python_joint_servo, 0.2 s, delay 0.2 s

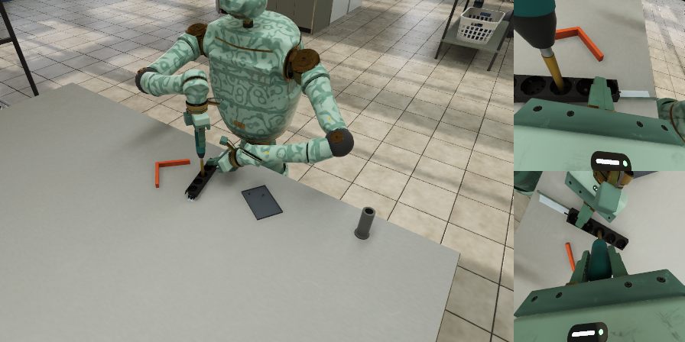R joints 87 3 -71 93 130 -138 -7, 446 42 185, 0 0 -100, 57 82 0, 32. L joints 66 50 -94 117 100 -21 140, 387 28 50, 6 -87 -49, -100 -7 0, 0. Torso joints 257. Base. Camera 1184 724 866, -66 -41 -63, -54 84 3
right.servo_j([1.526, 0.055, -1.243, 1.621, 2.261, -2.415, -0.127])
right.gripper.move(0.032)
left.servo_j([1.156, 0.876, -1.639, 2.045, 1.752, -0.373, 2.445])
left.gripper.move(0.000)
torso.move(0.257)
base.move(0.000, 0.000, 0.000)

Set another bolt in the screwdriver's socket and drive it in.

right.servo_j([1.527, 0.064, -1.244, 1.634, 2.263, -2.412, -0.124])
right.gripper.move(0.022)
left.servo_j([1.157, 0.874, -1.643, 2.042, 1.747, -0.375, 2.450])
